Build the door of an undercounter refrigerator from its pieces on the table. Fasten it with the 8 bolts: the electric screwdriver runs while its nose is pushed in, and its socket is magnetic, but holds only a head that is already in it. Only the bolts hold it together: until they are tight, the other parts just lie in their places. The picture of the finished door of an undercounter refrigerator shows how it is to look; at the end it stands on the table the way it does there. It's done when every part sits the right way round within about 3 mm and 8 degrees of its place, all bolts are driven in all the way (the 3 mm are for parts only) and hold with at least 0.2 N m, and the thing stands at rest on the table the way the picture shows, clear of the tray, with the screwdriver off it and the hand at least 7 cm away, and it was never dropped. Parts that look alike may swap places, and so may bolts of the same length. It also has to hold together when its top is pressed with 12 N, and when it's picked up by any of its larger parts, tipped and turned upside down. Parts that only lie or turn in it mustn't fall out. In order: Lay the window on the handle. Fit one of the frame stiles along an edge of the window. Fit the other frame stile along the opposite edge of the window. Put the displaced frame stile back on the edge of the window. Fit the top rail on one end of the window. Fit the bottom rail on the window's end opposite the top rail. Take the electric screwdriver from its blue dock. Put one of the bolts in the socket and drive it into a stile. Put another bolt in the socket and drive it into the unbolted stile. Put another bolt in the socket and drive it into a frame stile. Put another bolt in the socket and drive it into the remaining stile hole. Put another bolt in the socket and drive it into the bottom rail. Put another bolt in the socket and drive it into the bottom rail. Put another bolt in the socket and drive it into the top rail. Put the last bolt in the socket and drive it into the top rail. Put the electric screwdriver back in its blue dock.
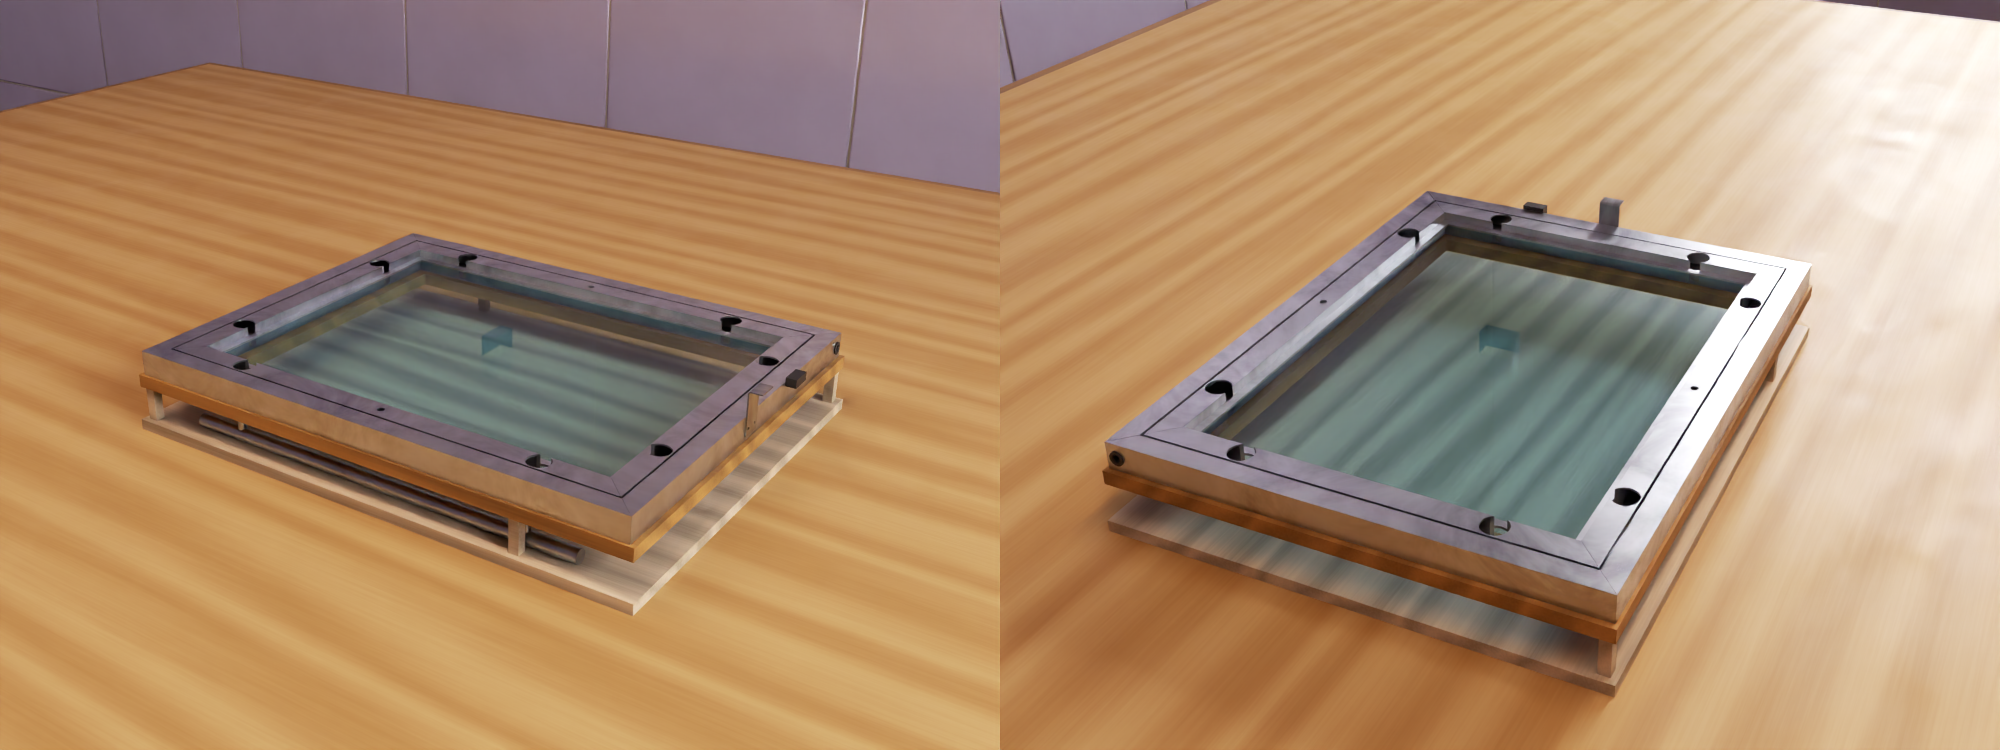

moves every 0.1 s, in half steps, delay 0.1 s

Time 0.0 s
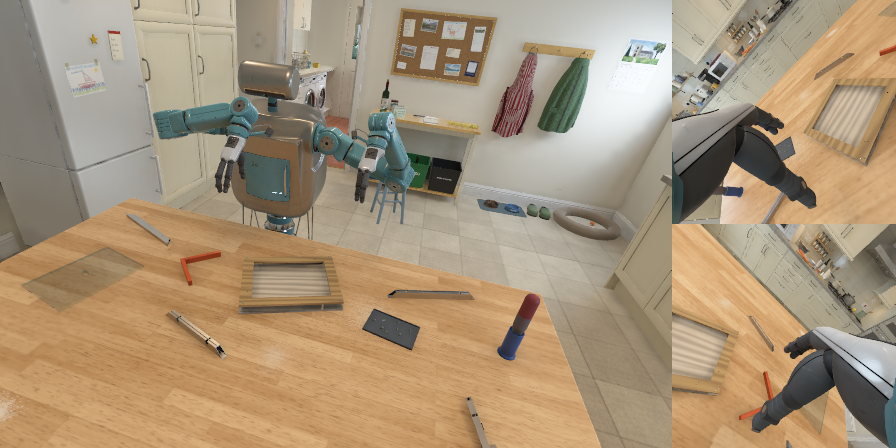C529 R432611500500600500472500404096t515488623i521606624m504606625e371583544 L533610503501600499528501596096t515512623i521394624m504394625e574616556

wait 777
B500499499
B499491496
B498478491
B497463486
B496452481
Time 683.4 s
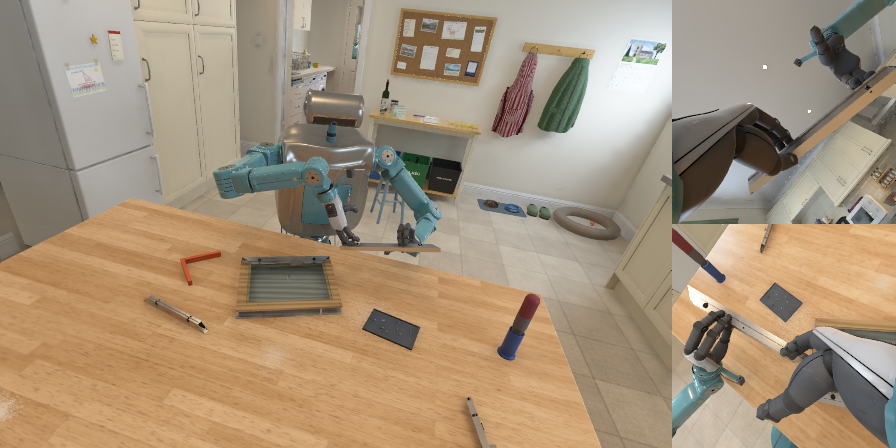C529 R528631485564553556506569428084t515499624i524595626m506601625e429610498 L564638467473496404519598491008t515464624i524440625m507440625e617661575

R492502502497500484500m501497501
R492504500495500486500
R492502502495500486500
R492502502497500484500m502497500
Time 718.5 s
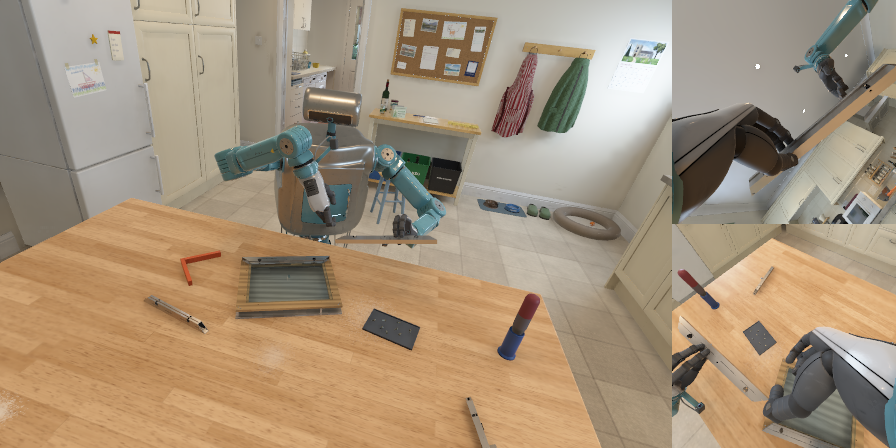C529 R510610460550571549507553415025t517519607i517574607m507543575e433596499 L558628465474502404524597495008t515464624i524441625m506441625e620654569

L469460494507498491500e510462472
L467464493507498491500e510458468
L465466493509498491500e507450465
L460468492511496490500e506442461
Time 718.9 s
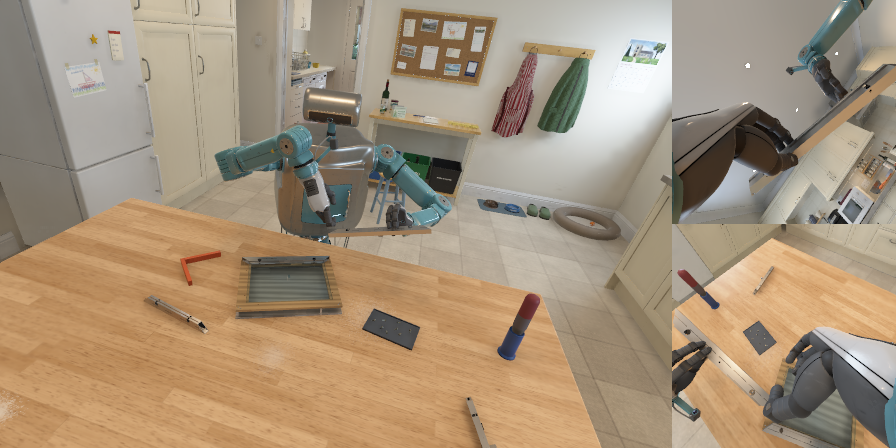C529 R510610460550571549507553415025t517519607i517574607m507543575e433596499 L552621464476508403530595500008t515464624i524441625m506441625e621645562

L456472492510496488500e502436455
L450478491510494486500e495432452
L444486492512492486500e485432450
L436494493516492486500e474432447
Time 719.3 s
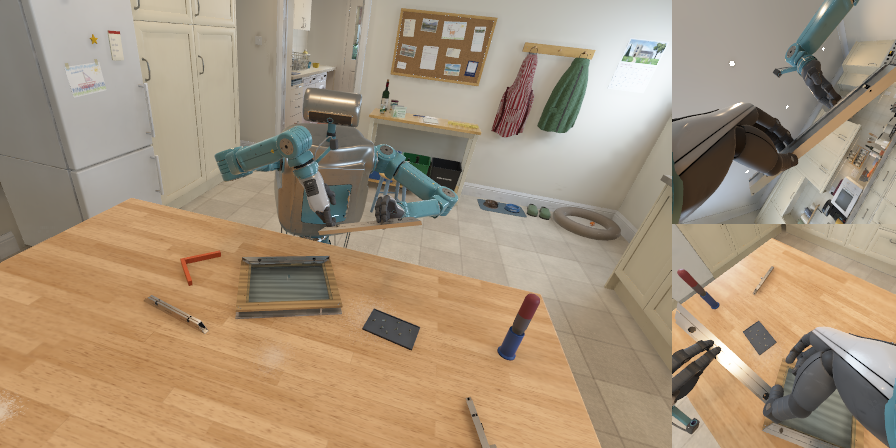C529 R510610460550571549507553415025t517519607i517574607m507543575e433595499 L542616462481517403538592509008t515464624i524441625m506441625e620631552

L433510496518490483500e466436444
L431530500517488481500e458444446
L440546507517488481500e455458452
L455550513516490486500e463474465
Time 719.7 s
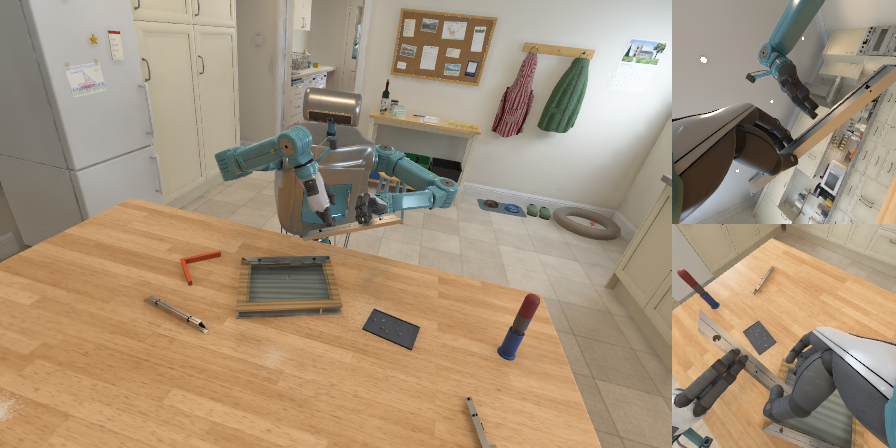C529 R510610460550571549507553415025t517519607i517574607m507543575e433595499 L529620461491530405548585523008t515464624i524441625m506441625e611620541

L472550514514492488500
L486536512509496493500e484496488
R500500500 L495518507
L500504502502500500500
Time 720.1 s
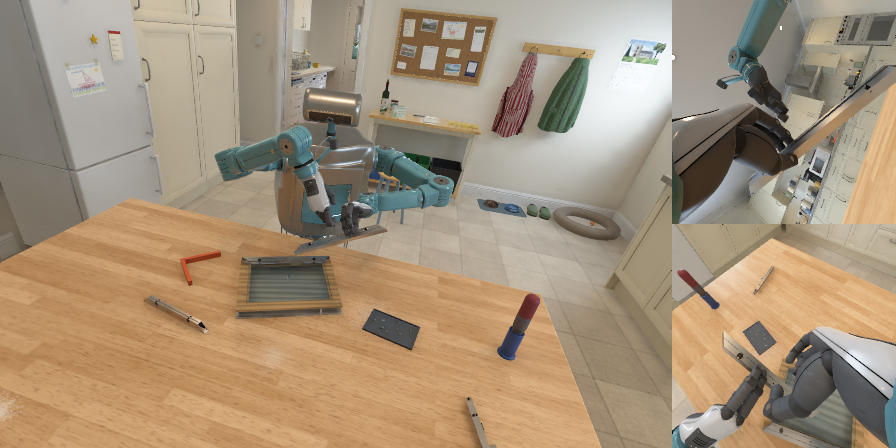C529 R510610460550571549507553415025t517519607i517574607m507543575e433596499 L524629464498538408553579532008t515464624i524441625m506441625e608619538

hold
hold
hold
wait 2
L500494500
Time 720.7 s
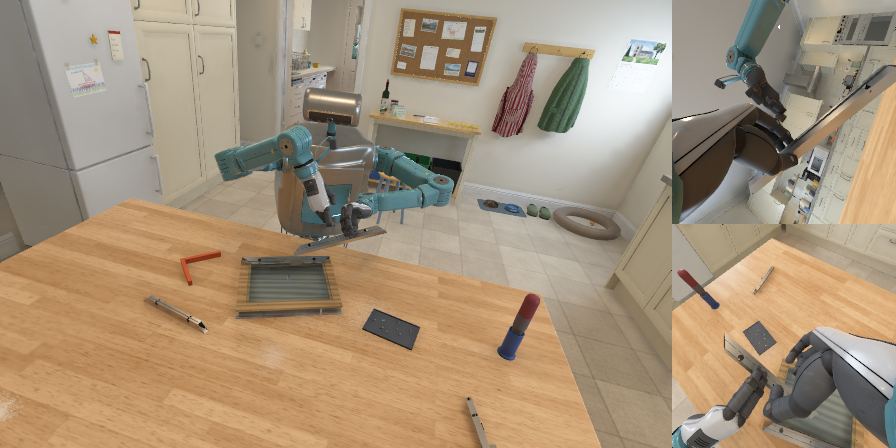C529 R510610460550571549507553415025t517519607i517574607m507543575e433596499 L524630464498539408553578532008t515464624i524441625m506441625e608618538

L500486498
L498470498
L498454500
L498442502e500460500
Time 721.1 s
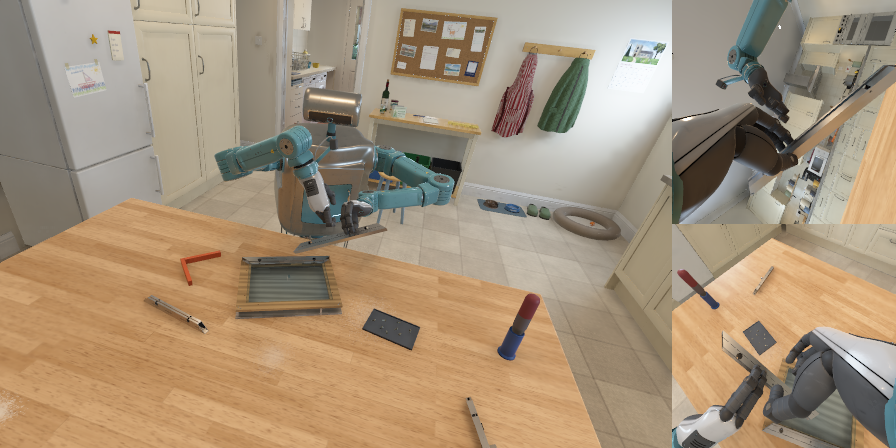C529 R510610460550571549507553415025t517519607i517574607m507543575e433596499 L524625464498539408553579532008t515464624i524441625m506441625e608615538

L500438502
L500448500
L500464500
L500480500
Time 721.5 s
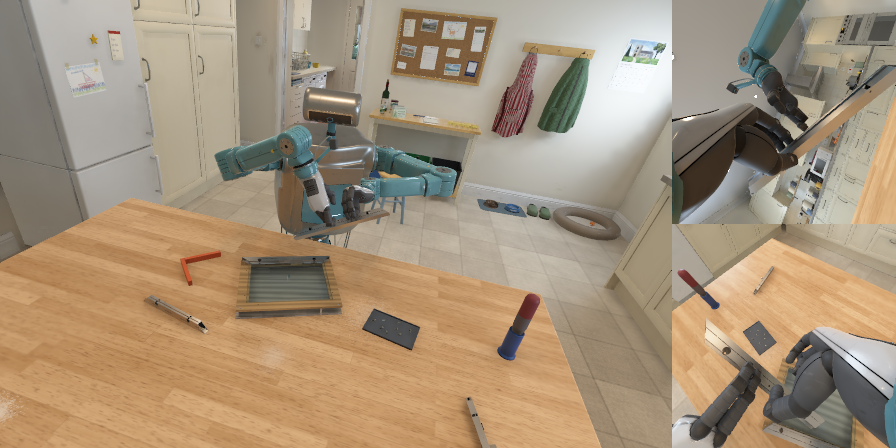C529 R510610460550571549507553415025t517519607i517574607m507543575e433596499 L524614464498539408553578533008t515464624i524441625m506441625e608608538

hold
hold
hold
hold
hold
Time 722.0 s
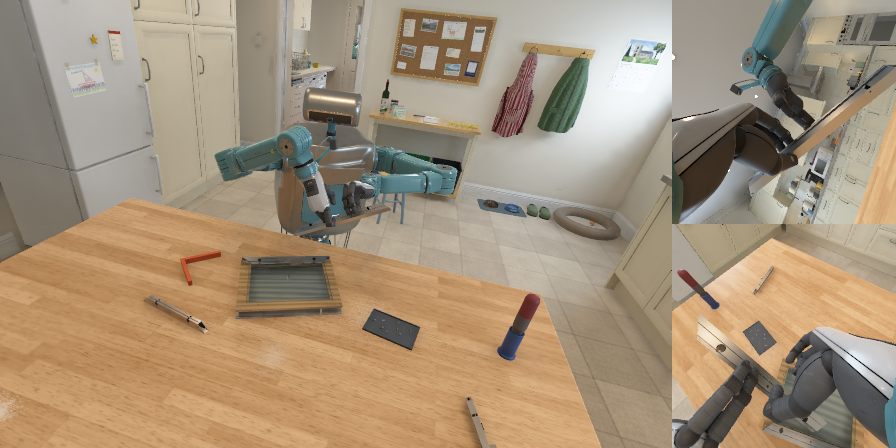C529 R510610460550571549507553415025t517519607i517574607m507543575e433596499 L524612464498539408553579532008t515464624i524441625m506441625e608607538

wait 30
Lm500508497
hold
hold
Lm499509496
hold
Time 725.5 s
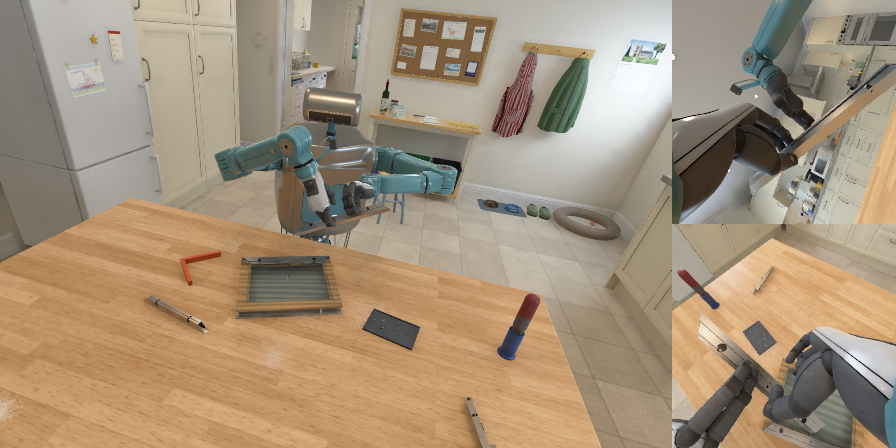C529 R510610460550571549507553415025t517519607i517574607m507543575e433596499 L524612464498539408553579532008t515464624i524441625m507440625e608607538

hold
Lt503480492
hold
hold
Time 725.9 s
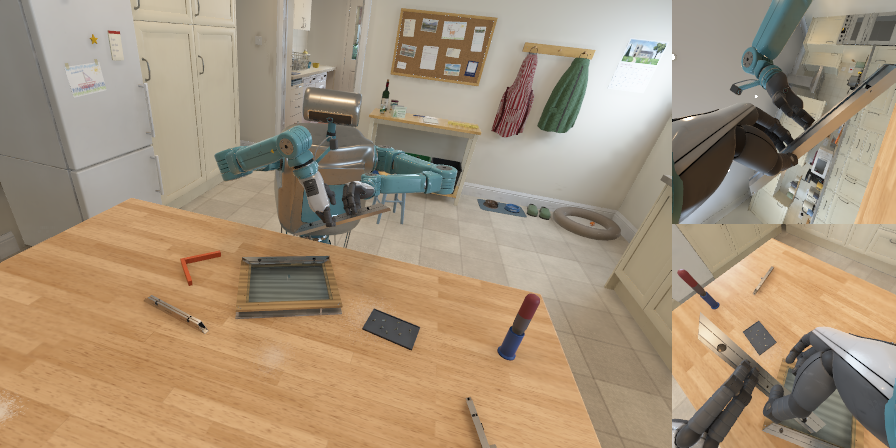C529 R510610460550571549507553415025t517519607i517574607m507543575e433596499 L524612464498539408553579532008t515464624i524441625m506441625e608607538

Li498510496
hold
hold
hold
